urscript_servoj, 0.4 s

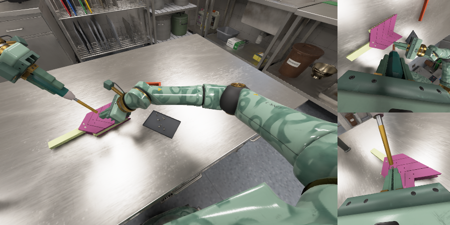R joints 77 16 -83 86 -123 36 -10, 565 126 81, 29 79 -54, 94 -34 -1, 2. L joints 112 38 -98 62 -85 109 -31, 598 218 222, -19 -49 -85, -29 -80 53, 30. Torso joints 232. Base. Head -18 52. Camera 185 -24 498, 58 -19 -79, -32 -95 0
servoj([1.3397, 0.2718, -1.4477, 1.5004, -2.1435, 0.6258, -0.1828]) # right
rq_move(250) # right
servoj([1.9602, 0.6561, -1.7182, 1.0760, -1.4861, 1.8953, -0.5422]) # left
rq_move(186) # left
set_torso([0.232])
set_base([0.000, 0.000, 0.0000])
set_head([-0.3214, 0.9062])

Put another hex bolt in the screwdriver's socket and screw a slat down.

servoj([1.3514, 0.2635, -1.4390, 1.5009, -2.1428, 0.6345, -0.1767]) # right
rq_move(244) # right
servoj([1.9611, 0.6567, -1.7178, 1.0759, -1.4854, 1.8969, -0.5431]) # left
rq_move(254) # left
set_head([-0.3191, 0.9063])
